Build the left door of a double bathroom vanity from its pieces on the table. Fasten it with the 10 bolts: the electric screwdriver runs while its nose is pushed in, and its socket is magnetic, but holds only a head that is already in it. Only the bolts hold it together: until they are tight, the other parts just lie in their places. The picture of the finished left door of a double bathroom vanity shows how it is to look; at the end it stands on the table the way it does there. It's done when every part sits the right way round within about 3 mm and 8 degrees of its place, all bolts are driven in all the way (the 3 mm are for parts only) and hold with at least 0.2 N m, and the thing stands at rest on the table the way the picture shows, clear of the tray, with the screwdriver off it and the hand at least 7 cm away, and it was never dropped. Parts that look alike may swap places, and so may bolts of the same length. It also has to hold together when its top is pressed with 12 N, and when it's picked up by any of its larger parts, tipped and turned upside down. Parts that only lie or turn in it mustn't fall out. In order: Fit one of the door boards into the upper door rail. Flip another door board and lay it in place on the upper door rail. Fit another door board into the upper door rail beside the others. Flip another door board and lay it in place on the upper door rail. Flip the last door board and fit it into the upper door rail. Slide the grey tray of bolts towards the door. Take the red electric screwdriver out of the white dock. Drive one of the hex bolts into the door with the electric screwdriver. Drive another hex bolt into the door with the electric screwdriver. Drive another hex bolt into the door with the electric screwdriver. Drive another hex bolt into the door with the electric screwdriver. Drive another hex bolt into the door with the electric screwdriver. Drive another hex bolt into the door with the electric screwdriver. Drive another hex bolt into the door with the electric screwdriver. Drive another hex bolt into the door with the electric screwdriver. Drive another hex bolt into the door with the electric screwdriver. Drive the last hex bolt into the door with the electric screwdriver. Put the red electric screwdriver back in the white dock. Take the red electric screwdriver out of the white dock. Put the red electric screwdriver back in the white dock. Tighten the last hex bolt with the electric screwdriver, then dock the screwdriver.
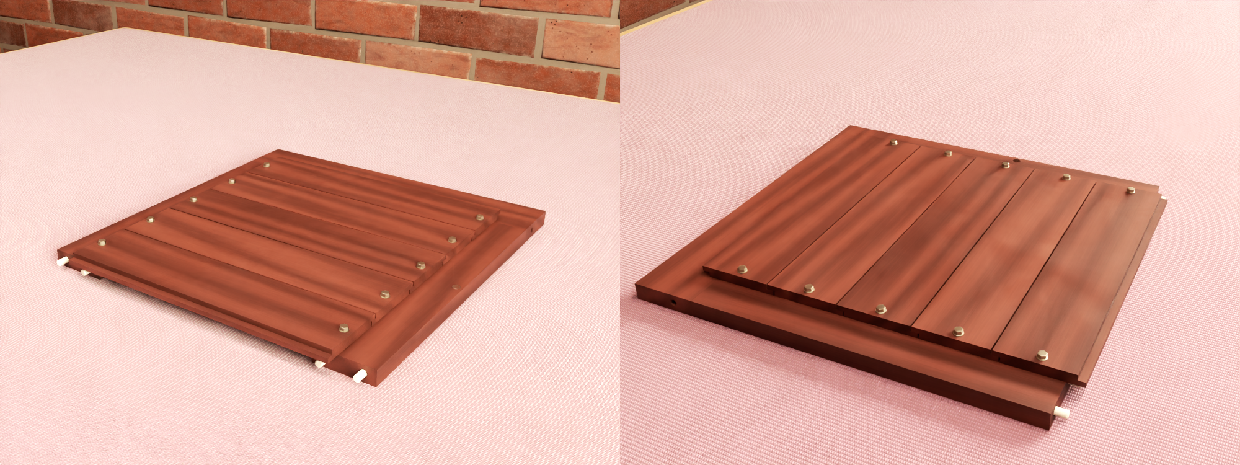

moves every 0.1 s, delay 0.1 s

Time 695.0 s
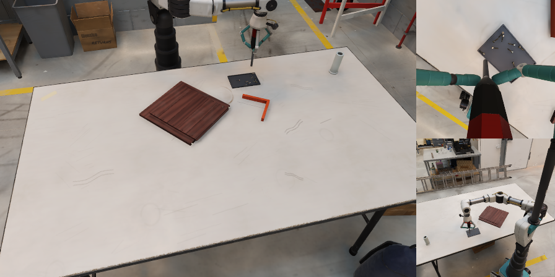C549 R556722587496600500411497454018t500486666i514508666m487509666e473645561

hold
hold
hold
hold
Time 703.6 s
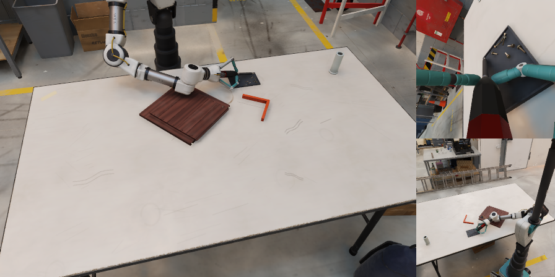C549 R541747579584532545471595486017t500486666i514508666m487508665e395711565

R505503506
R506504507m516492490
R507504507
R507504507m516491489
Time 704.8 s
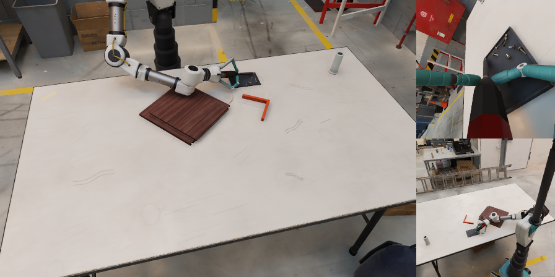C549 R542747579584531545473595486017t500487666i514508666m487508666e396713566

R492489497498499504500
R495477500494499510500
R500467503489499519500e512446449
R508460505485499527500
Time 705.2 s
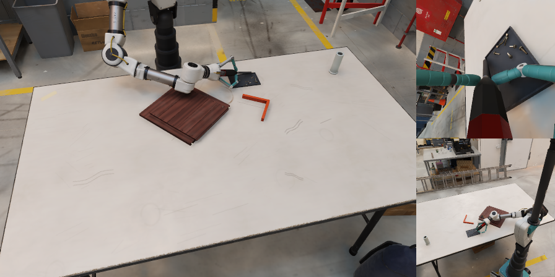C549 R540744578582537545467593483017t500486666i514508666m487508666e393709562

R513459507483500532500e551419440
R517461508481500534500
R520463510481501535500
R523466512480501536500
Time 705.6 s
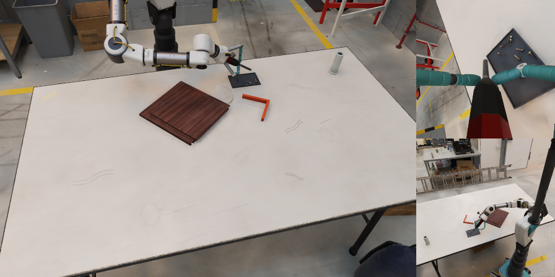C549 R543734580564567537440574469017t500486666i514508666m487508666e406686544

R525469514480501536500
R526473516480501535500
R526475517481500534500
R527479518481500534500m516492490
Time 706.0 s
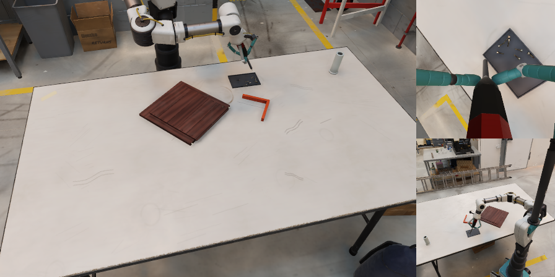C549 R549727582533592520418538458017t500486666i514508666m487508666e436664540

R528482520482500533500
R523486518485500526500e578461559
R514491513490500516500
hold
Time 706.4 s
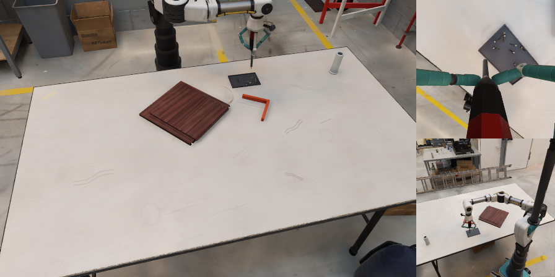C549 R555722586499600503411501454017t500486666i514508666m487508666e468648556

R500497501
hold
R498497499500500499500
hold
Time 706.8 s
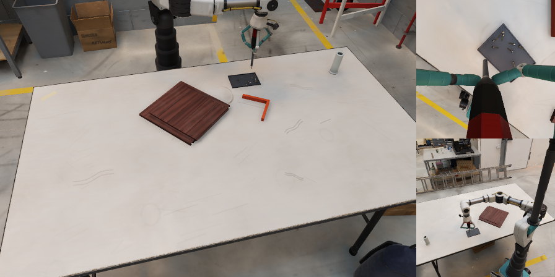C549 R555722587496600500411496454017t500486666i514508666m487508666e473645561

hold
hold
hold
hold
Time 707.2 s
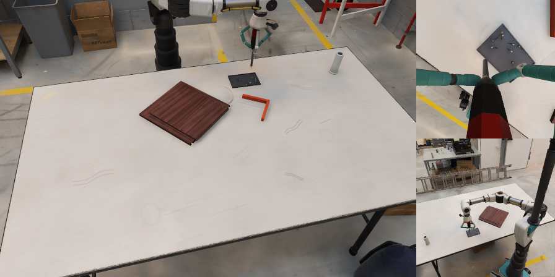C549 R555722586496600500411497454017t500486666i514508666m487508666e473645561

hold
R499498501
hold
hold
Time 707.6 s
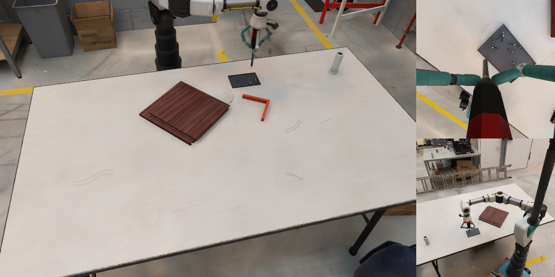C549 R555722587496600500411497454017t500486666i514508666m487508666e473645561

hold
hold
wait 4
Rm516493490
hold
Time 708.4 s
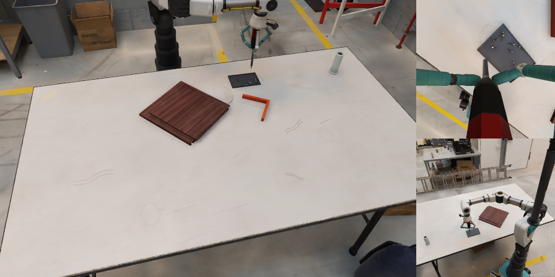C549 R555722587496600500411497454017t500486666i514508666m487508666e473645561

hold
hold
hold
hold
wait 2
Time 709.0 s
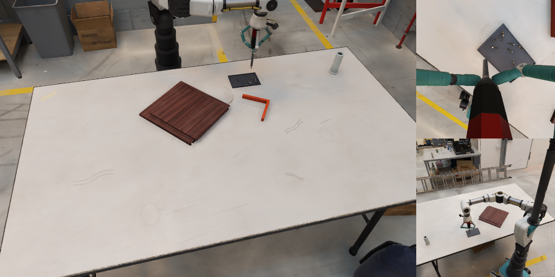C549 R555722587496600500411497454017t500486666i514508666m487508666e473645561

hold
hold
hold
hold
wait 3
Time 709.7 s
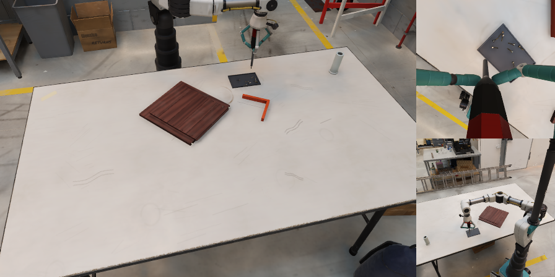C549 R555722587496600500411497454017t500486666i514508666m487508666e473645561

Rt500509494
hold
R498498499m515492490
R491498490500500499500
R482498477499500498500
R472498463
R464498452498500497500
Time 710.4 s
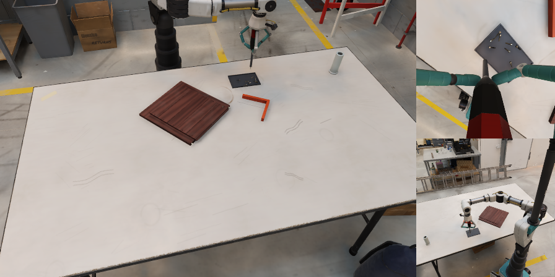C549 R553722584497600500411497454017t500486666i514508666m487508666e470645558

R460498446498500497500
R458498443498500497500
R458498443498500497500
R458498443498500498500
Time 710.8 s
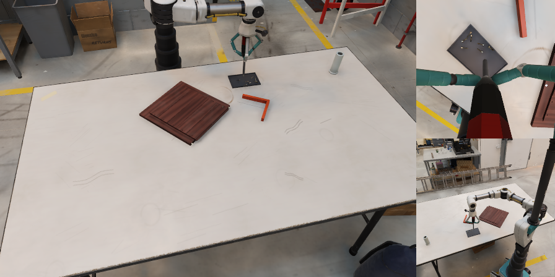C549 R540722565501600498411500454017t500486666i514508666m487508666e451644543

R459498444497500498500
R459499445497500498500
R459499445497501497500
R459499445498501497500
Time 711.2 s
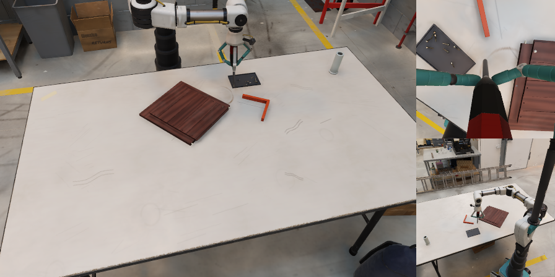C549 R528722549504600495411501454017t500486666i514508666m487508666e438644537

R459499444498500497500m515493490
R460499443498500497500
R459499442497500497500
R459498442497500497500
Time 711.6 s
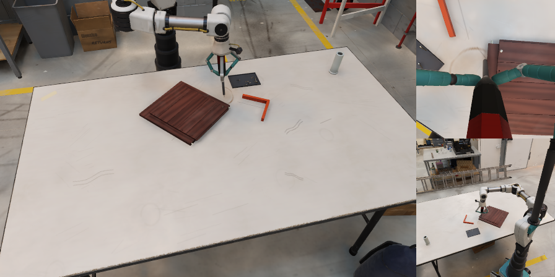C549 R513722528508599493411504455017t500486666i514508666m487508666e417644532

R459497443497500497500
R458497444497500497500e456498498
R459497445497500497500
R460498446497500497500
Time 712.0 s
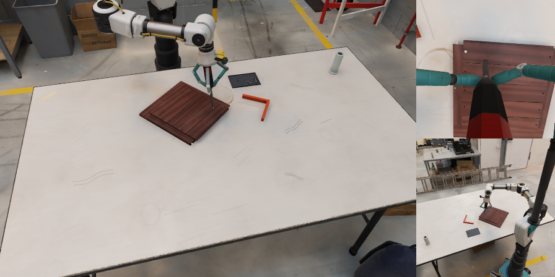C549 R501723512511599490411505454017t500486666i514508666m487508666e406644531

R463499449497500497500
R465499452
R468498457498500498500
R470497461498500498500
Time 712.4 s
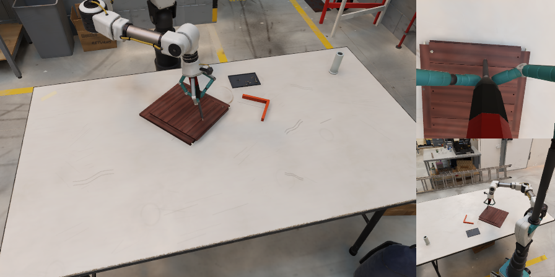C549 R489723494514598487411507454017t500486666i514508666m487508666e394644532

R472497464498500498500i484492490
R476497468498500498500
R483498478
R491498489
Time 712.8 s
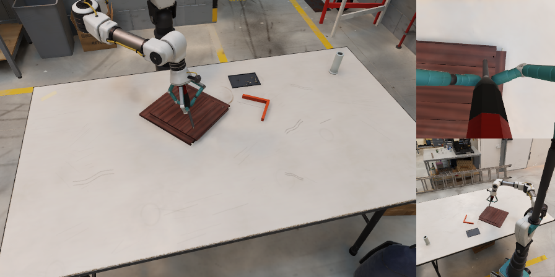C549 R478723481517598486412509454017t500486666i514508666m487508666e387645533

hold
hold
hold
hold
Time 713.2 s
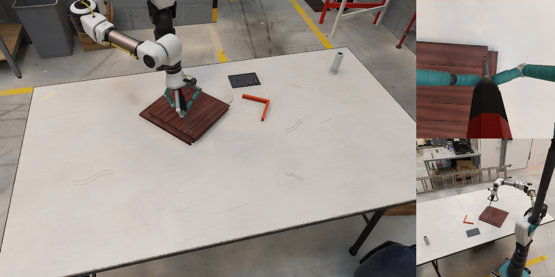C549 R477723479517597485412509454017t500486666i514508666m487508666e387645533

hold
hold
hold
hold
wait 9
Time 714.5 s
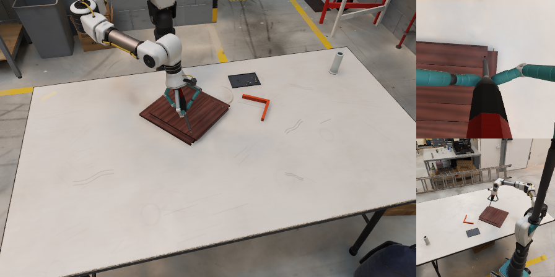C549 R477723479517597485412509454017t500486666i514508666m487508666e387645533

hold
hold
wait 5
R501498502
R504501500
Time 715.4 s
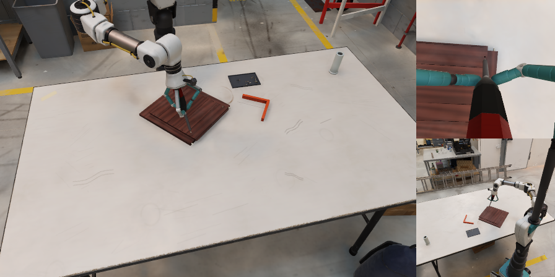C549 R477723479517597485412509454017t500486666i514508666m487508666e387645533

R507505498
R507507498
R504507499
hold
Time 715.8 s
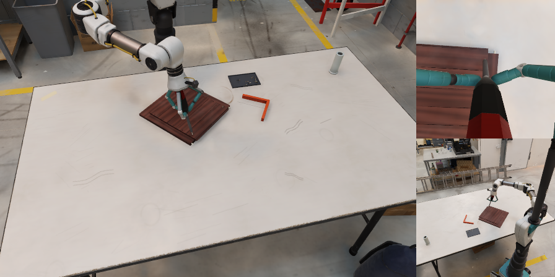C549 R479725478517597485412509454017t500486666i514508666m487508666e389646532

hold
R500498502
hold
hold
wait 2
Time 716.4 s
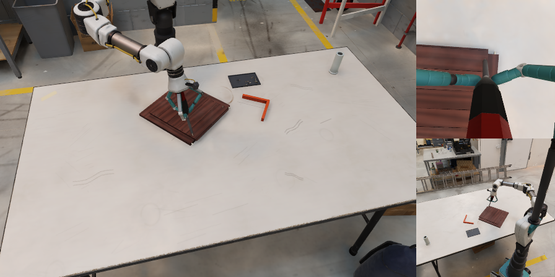C549 R479726478517597485412509454017t500486666i514508666m487508666e390646532

hold
hold
hold
hold
hold
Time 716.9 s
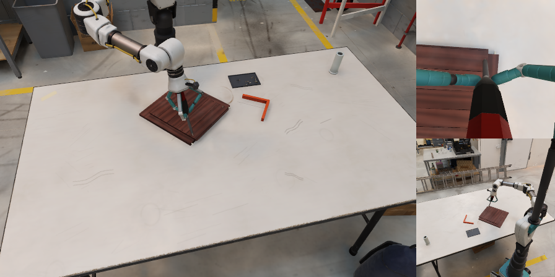C549 R479726478517597485412509454017t500486666i514508666m487508666e390646532

hold
hold
hold
hold
hold
